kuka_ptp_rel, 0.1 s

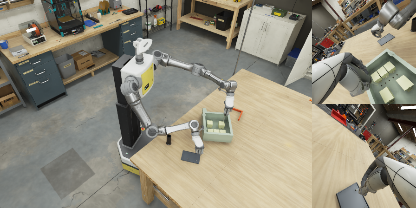R joints 30 15 -29 81 -20 -93 74, 700 -278 81, 6 -20 -98, 67 -72 19, 0, tips 19 45 122, 20 57 123, 7 48 69, -11 46 61. L joints 71 30 -50 59 86 -71 -38, 799 106 236, 1 9 -100, -29 95 8, 21, tips 16 -31 133, 27 -68 134, 7 -70 134, -11 -46 60. Torso joints 774. Base. Camera 844 -1337 1554, -32 66 -68, 91 42 -1

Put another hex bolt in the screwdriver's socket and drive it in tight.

R: PTP_REL {A1 0.16, A2 1.17, A3 -2.58, A4 0.86, A5 -0.88, A6 1.91, A7 -3.26}
R: GRIP(0.1)
L: PTP_REL {A1 0.89, A2 -0.48, A3 -0.05, A4 0.82, A5 -0.61, A6 -0.19, A7 2.22}
L: GRIP(6.4)
